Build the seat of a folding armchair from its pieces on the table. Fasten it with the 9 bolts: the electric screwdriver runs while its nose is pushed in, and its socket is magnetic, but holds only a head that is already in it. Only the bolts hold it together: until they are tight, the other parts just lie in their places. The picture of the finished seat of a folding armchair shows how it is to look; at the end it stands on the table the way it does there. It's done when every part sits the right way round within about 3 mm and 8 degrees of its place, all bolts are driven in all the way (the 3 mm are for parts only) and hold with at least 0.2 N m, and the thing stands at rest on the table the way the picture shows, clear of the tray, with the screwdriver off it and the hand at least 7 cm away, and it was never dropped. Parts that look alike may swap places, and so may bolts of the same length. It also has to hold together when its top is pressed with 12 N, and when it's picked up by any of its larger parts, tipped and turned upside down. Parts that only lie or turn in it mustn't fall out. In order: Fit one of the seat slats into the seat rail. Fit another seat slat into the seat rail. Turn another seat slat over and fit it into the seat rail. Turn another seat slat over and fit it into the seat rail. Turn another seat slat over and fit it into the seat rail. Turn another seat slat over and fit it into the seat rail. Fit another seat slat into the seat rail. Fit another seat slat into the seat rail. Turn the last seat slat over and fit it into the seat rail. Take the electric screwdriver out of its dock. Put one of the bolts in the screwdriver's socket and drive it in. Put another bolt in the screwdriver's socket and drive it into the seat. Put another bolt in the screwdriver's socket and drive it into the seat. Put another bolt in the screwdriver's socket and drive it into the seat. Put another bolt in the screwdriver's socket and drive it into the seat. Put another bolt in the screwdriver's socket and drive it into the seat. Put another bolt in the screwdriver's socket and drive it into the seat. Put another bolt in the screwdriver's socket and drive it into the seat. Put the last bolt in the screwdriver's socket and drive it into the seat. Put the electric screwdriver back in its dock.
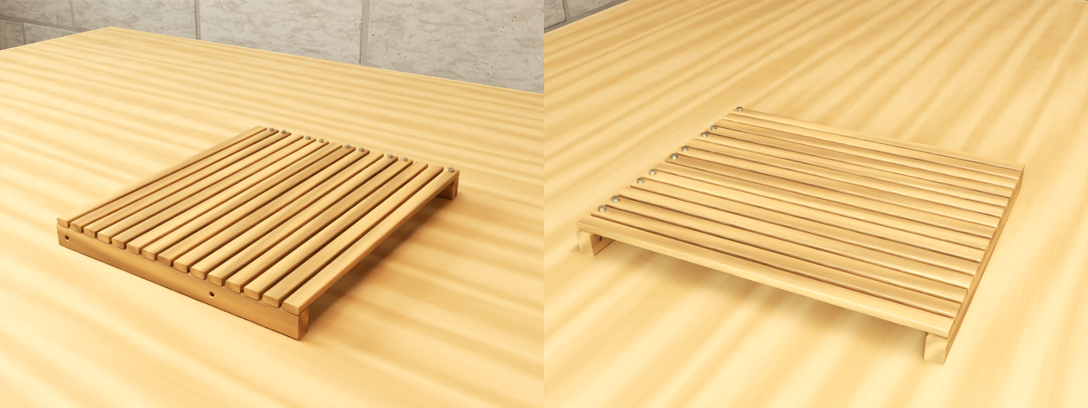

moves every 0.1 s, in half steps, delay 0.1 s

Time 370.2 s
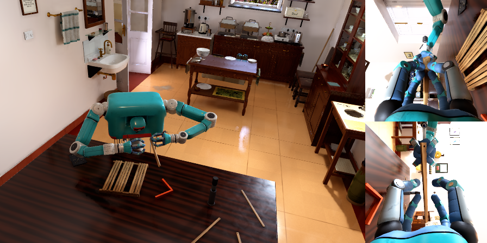C529 R456758624596499527519430431036t500475623i524500623m500525623r476500623e346786641 L469760643404500472480570568011t500513622i511500619m500488619r486500622e572747708

R493498501499502499500 L493498498500502500500
R496498498500502500500 L497500500500502500500
R496496501500502500500 L496498501500502500500
R493496504500502500500 L493496501
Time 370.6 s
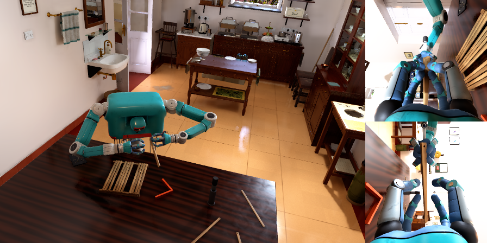C529 R455758624596499527518430431036t500475623i524500623m500525623r476500623e345786641 L469760643404500472480570568011t500513622i511500619m500488619r486500622e571747708

R494498500500502500500 L496496498500502500500
hold
R499496501
hold
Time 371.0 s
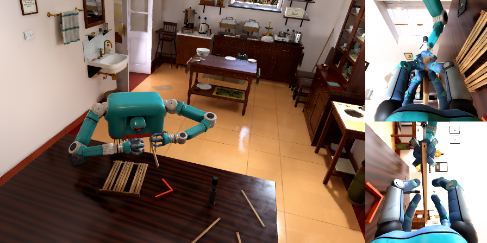C529 R455759624597499526518430431036t500475623i524500623m500525623r476500623e344787641 L468760643404500473481570569011t500513622i511500619m500488619r486500622e571747707

hold
B500500500
hold
hold
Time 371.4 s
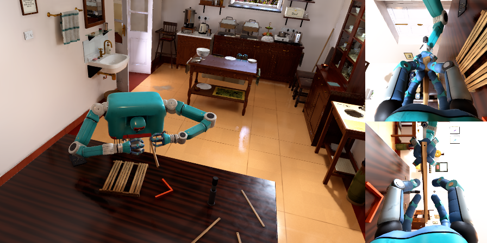C529 R456759624596499527519430431036t500475623i524500623m500525623r476500623e344786641 L469760643404500472480570569011t500513622i511500619m500488619r486500622e570747707

R492498500500502500500 L493496501500502500500
L494498497500502500500
R500498503
R504496504 L503498506
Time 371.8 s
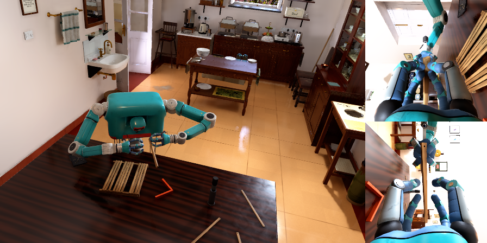C529 R454759624597499525517430431036t500475623i524500623m500525623r476500623e343787642 L467759643403500474482570569011t500513622i511500619m500488619r486500622e570747706

R504498502 L503498503500498500500
R503498500 L503498500
hold
L500496503
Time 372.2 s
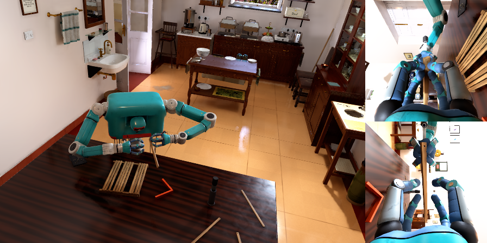C529 R455759624597499525517430431036t500475623i524500623m500525623r476500623e344787642 L468760643404500473481570569011t500513622i511500619m500488619r486500622e570747707

hold
hold
hold
hold
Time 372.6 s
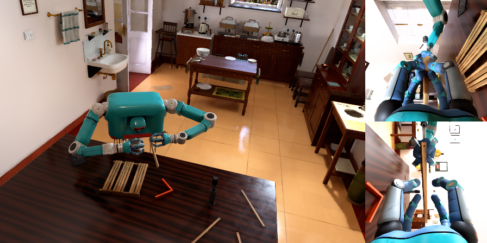C529 R455759624597499525517430431036t500475623i524500623m500525623r476500623e344787642 L468760643404500473481570569011t500513622i511500619m500488619r486500622e570747707

hold
hold
hold
hold
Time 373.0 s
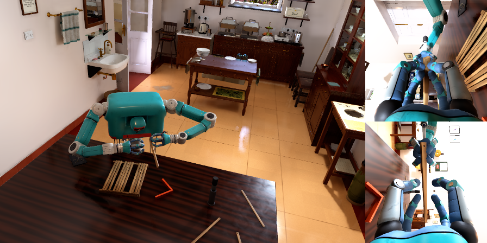C529 R455759624597499525517430431036t500475623i524500623m500525623r476500623e344787642 L468760643404500473481570569011t500513622i511500619m500488619r486500622e571747707

hold
hold
hold
hold
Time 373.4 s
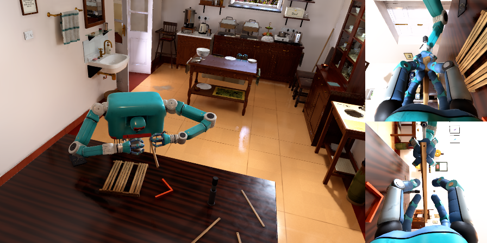C529 R455759624597499525517430431036t500475623i524500623m500525623r476500623e344787642 L468760643404500473481570569011t500513622i511500619m500488619r486500622e570747707

hold
hold
hold
hold
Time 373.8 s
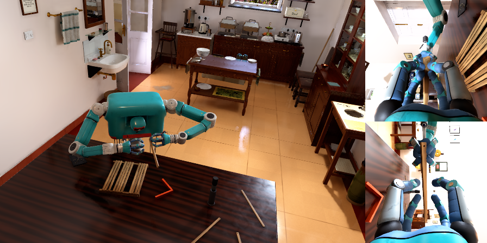C529 R455759624597499525517430431036t500475623i524500623m500525623r476500623e344787642 L468760643404500473481570569011t500513622i511500619m500488619r486500622e570747707

hold
hold
R500496503499498501500 L500496503500500497500
R500492503497498508500 L500496503502500490500
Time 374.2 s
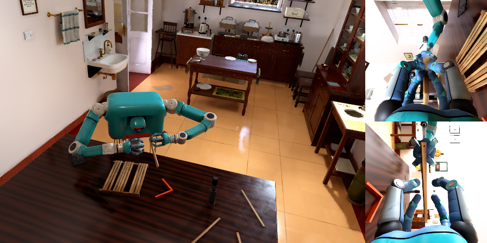C529 R455759624597499526517430431036t500475623i524500623m500525623r476500623e344787642 L468760643404500473481570569011t500513622i511500619m500488619r486500622e570747707

R500488503494500520500 L499496501505500482500
R500482503493498531500 L499492501508500471500
R501478501492498538500 L499492501510500463500
R501480501492500532500 L501492501508500468500
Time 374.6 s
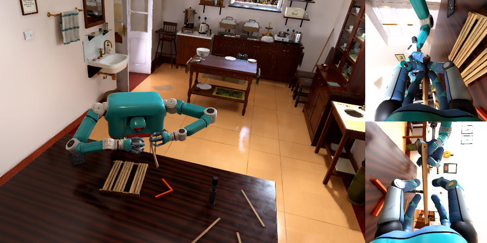C529 R455757624595516527530431434036t500475623i525500623m500525623r476500623e342778636 L468760643405518474493569572011t500513622i511500619m500488619r486500622e570736705

R501486501494500522500 L501494501506500478500
R499492501495500513500 L501496501503500489500
R499494501498500504500
hold
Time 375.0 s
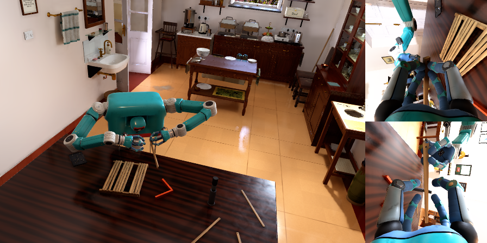C529 R455755624592531526540434437036t500475623i525500623m500525623r476500623e342766630 L468760643408531475502567575011t500513622i511500619m500488619r486500622e568721703

hold
hold
hold
hold
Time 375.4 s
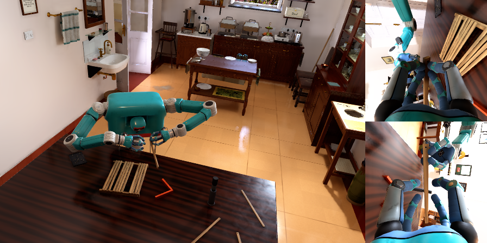C529 R455755624591531526540434437036t500475623i525500623m500525623r476500623e342766630 L468760643408531475502566575011t500513622i511500619m500488619r486500622e568721703

hold
hold
hold
hold
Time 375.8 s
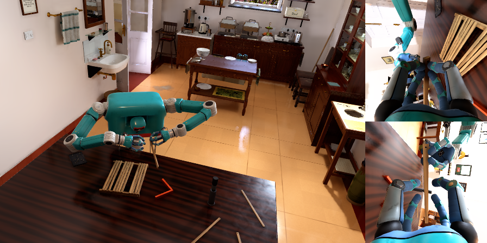C529 R455755624591531526540434437036t500475623i525500623m500525623r476500623e342766630 L468760643408531475502567575011t500513622i511500619m500488619r486500622e568721703

hold
hold
hold
hold
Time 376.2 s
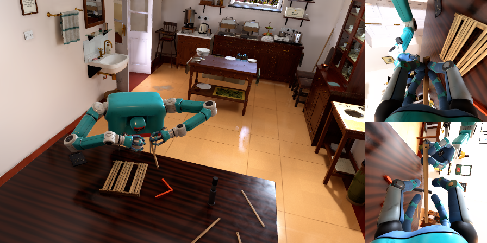C529 R455755624591531526540434437036t500475623i525500623m500525623r476500623e342766630 L468760643408531475502567575011t500513622i511500619m500488619r486500622e568721703

hold
hold
hold
hold
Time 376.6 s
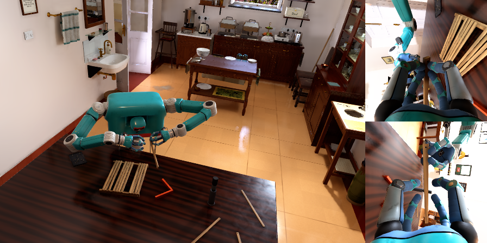C529 R455755624591531526540434437036t500475623i525500623m500525623r476500623e342766630 L468760643408531475502567575011t500513622i511500619m500488619r486500622e568721703

hold
hold
hold
hold
